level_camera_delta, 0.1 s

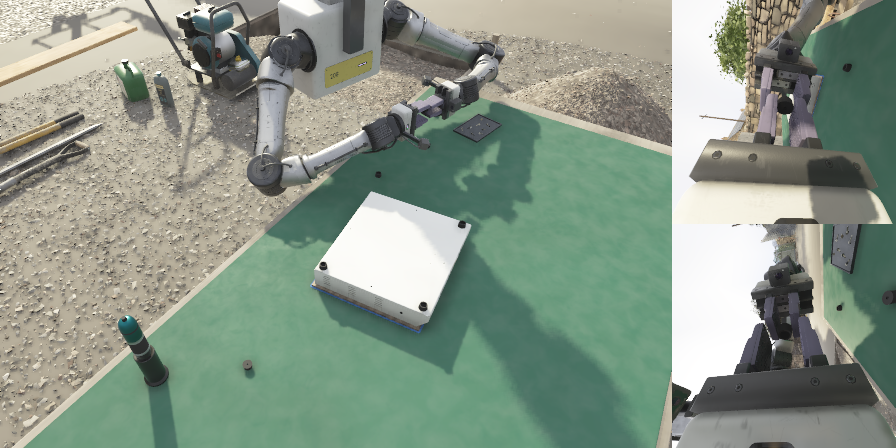R 246 718 1189, 77 0 64, 0 100 0, 36. L 270 718 1209, -77 0 -64, 0 100 0, 18. Base. Camera 878, 0 70 71, 100 1 0

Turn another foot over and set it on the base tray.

R504500503500500500500 L500500500500500500482
